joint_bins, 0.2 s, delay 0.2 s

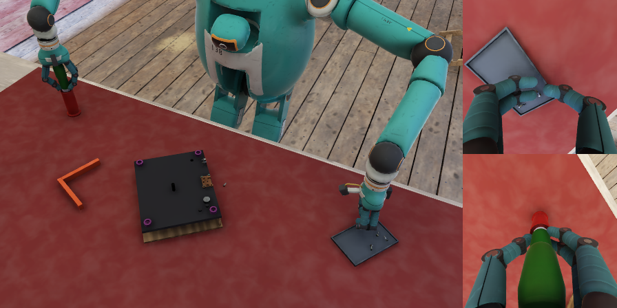R joints 102 96 -120 100 104 -58 -123, 383 -496 120, -2 0 -100, -74 67 1, 19, tips 0 -19 145, 12 19 146, -12 17 146. L joints 43 84 -56 85 -91 65 -150, 409 522 29, 0 0 -100, -95 -32 0, 8, tips 0 13 129, 12 -12 131, -12 -12 131. Torso joints 477. Base. Camera 1147 494 918, -64 -31 -70, -44 90 1

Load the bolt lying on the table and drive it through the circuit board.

128 128 128 128 128 128 128 9 128 128 128 128 128 128 128 128 128 133 121 129 144 116 136 221 17 128 128 128 128 128 128 128 128 128 128 128 128 128
